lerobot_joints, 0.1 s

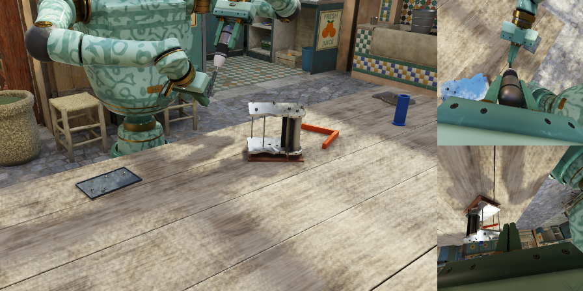R joints 87 30 -89 88 139 -72 135, 473 -9 189, -26 64 -72, -93 -37 0, 2. L joints 87 46 -61 124 119 -95 40, 434 89 330, 20 -51 -84, -91 -41 3, 35. Torso joints 306. Base. Camera 1385 -598 553, -74 52 -42, 57 82 0
{"right_j1.pos": 87.3, "right_j2.pos": 29.8, "right_j3.pos": -89.3, "right_j4.pos": 88.2, "right_j5.pos": 139.3, "right_j6.pos": -72.3, "right_j7.pos": 135.1, "right_grip.pos": 1, "left_j1.pos": 87.4, "left_j2.pos": 45.8, "left_j3.pos": -60.6, "left_j4.pos": 124.4, "left_j5.pos": 119.3, "left_j6.pos": -95.0, "left_j7.pos": 40.3, "left_grip.pos": 32, "t1.pos": 305.9, "forward.pos": 0.0, "left.pos": 0.0, "turn_left.pos": 0.0}

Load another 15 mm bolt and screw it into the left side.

{"right_j1.pos": 87.3, "right_j2.pos": 29.7, "right_j3.pos": -89.2, "right_j4.pos": 87.9, "right_j5.pos": 139.5, "right_j6.pos": -72.4, "right_j7.pos": 134.9, "right_grip.pos": 0, "left_j1.pos": 87.4, "left_j2.pos": 45.8, "left_j3.pos": -60.6, "left_j4.pos": 124.4, "left_j5.pos": 119.3, "left_j6.pos": -95.0, "left_j7.pos": 40.3, "left_grip.pos": 0, "t1.pos": 305.9, "forward.pos": 0.0, "left.pos": -0.1, "turn_left.pos": 0.0}
